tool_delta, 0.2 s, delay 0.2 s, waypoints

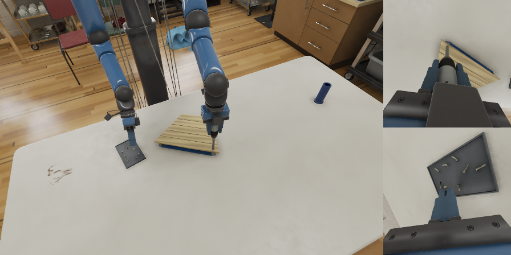R -313 779 578, 6 81 -59, -29 58 76, 2. L 52 653 536, 0 100 0, -99 0 -17, 33. Base. Camera 832, -4 76 64, 100 6 0

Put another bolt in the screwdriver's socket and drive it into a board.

R489504487525510455498 L499500504500500500467 B500500500
